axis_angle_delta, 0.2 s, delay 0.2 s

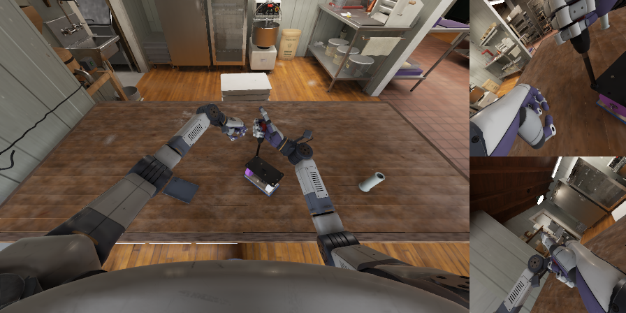R 578 -53 298, -10 98 18, 98 7 16, 0, tips 67 94 80, 22 39 73, 5 32 59, -11 30 56, -28 38 68. L 686 -20 132, 0 -15 -99, -51 85 -13, 2, tips 18 -34 106, 18 -60 108, 7 -43 74, -10 -41 66, -21 -39 59. Base. Head 0 52. Camera 125 0 698, 61 0 -79, 0 -100 0

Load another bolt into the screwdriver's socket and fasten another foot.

right position: 0.0 0.0 -0.2; rotation: -0.97 -0.23 0.01 0.3; thumb: -0.3 0.1 0.0; index: 0.0 0.1 -0.2; middle: 0.0 0.2 -0.2; ring: 0.0 0.1 -0.2; little: -0.1 0.0 -0.2
left position: 0.0 0.0 0.0; rotation: -0.62 -0.77 0.11 0.1; gripper: 0.3; thumb: 0.0 0.0 0.0; index: 0.0 0.0 0.0; middle: 0.0 0.0 0.0; ring: 0.0 0.0 0.0; little: 0.0 0.0 0.0
base: 0.0 0.0 0.0
head: -0.1 -0.1
